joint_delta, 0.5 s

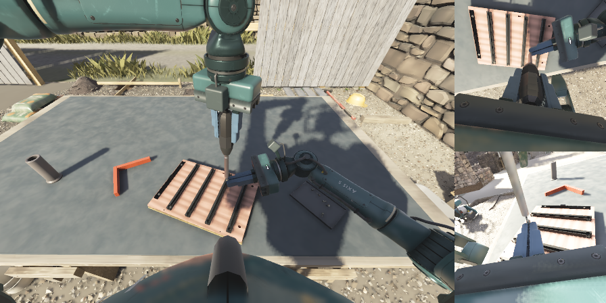R joints 35 37 -49 99 -59 57 -75, 407 -10 115, -14 97 -21, 99 14 0, 2. L joints 120 15 -100 94 119 -87 49, 406 2 285, 0 0 -100, -46 -89 0, 30. Torso joints 332. Base. Head 0 43. Camera 112 0 505, 73 0 -68, 0 -100 0

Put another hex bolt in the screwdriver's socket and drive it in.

R499500502500503500498498 L492498494506491511509470 B500500500 E499500
